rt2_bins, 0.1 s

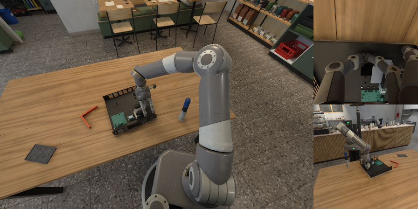R 492 369 43, -3 -2 -100, -80 -60 3, 8, tips 0 -17 175, 30 100 174, 0 14 177, -30 100 174. Base. Head 12 56. Camera 10 172 788, 55 12 -83, 21 -98 0

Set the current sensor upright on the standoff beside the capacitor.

0 128 128 128 128 128 128 255 128 127 128 128 128 128 128 130 129 128 128 128 128 128 128 128 128
